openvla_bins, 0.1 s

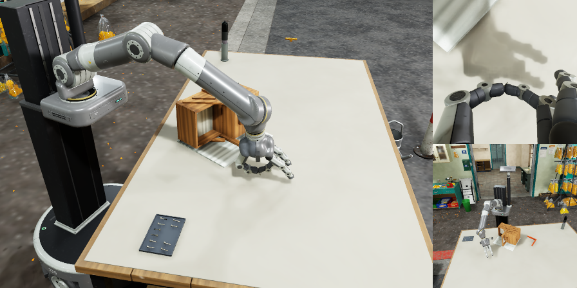R 146 95 1346, 13 70 70, 99 -9 -9, 0, tips 0 -13 158, 30 106 171, 0 8 160, -30 106 170. Base. Camera 855, 0 -84 -55

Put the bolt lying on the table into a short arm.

127 123 128 128 127 130 0 128 128 128 128 129 128 128 128 128 128 129 128 128 128 128
